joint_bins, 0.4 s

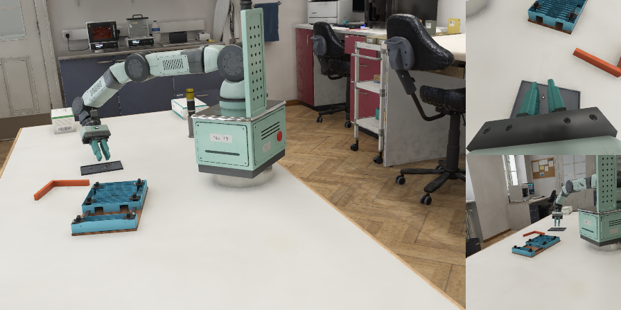R joints -4 87 -2 38 26 95 18, 515 95 814, -62 37 -70, 41 91 12, 20. Camera -783 1411 1347, 48 -83 -30, -87 -48 -6

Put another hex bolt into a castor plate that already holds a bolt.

135 139 130 115 136 128 140 54
